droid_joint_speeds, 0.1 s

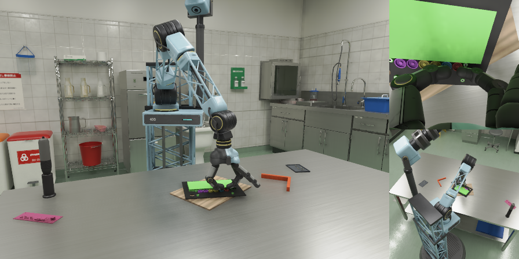R joints -12 53 25 99 -32 34 -51, 648 357 23, -1 5 -100, -27 96 5, 8, tips 0 -17 157, 30 124 157, 0 15 160, -30 125 157. Torso joints 504. Base. Camera 1651 323 444, -98 -9 -17, -9 100 0

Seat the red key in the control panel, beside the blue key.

[0.00, 0.01, 0.00, -0.01, 0.00, 0.00, 0.00, 0.94, 0.000, 0.000, 0.000, 0.000, 0.000, 0.000, 0.000, 0.000, 0.000, 0.000, 0.000, 0.000, 0.000, 0.000, 0.000, 0.00]
